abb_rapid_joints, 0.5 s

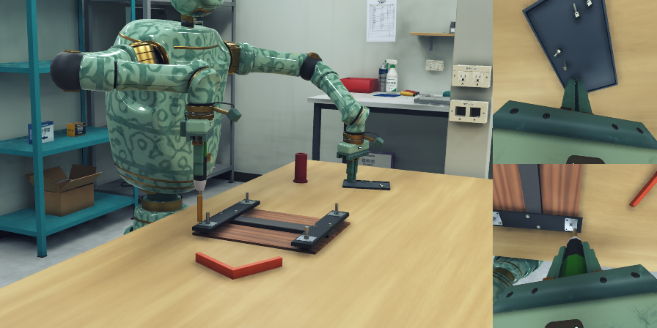R joints 119 88 -113 129 121 -104 54, 358 -384 165, 0 0 -100, 34 -94 0, 30. L joints 95 52 -114 91 107 -78 -135, 501 345 17, -4 6 -100, -31 -95 -5, 3. Torso joints 273. Base. Camera 1163 -1779 502, -43 88 -20, 90 44 2
T_ROB_R: MoveAbsJ [119.0,87.9,-112.8,129.4,120.8,-104.4,54.2], vmax, fine, tool0;
T_ROB_R: g_MoveTo 29.6;
T_ROB_L: MoveAbsJ [95.3,52.3,-114.0,90.9,106.5,-78.3,-135.2], vmax, fine, tool0;
T_ROB_L: g_MoveTo 3.1;
Set_torso [272.8];
Set_base [0.0,0.0,0.0];

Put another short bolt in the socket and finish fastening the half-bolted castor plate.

T_ROB_R: MoveAbsJ [119.1,87.8,-112.7,129.4,121.0,-104.7,54.4], vmax, fine, tool0;
T_ROB_R: g_MoveTo 0.5;
T_ROB_L: MoveAbsJ [93.6,55.2,-112.2,92.0,105.3,-73.6,-139.1], vmax, fine, tool0;
T_ROB_L: g_MoveTo 6.1;
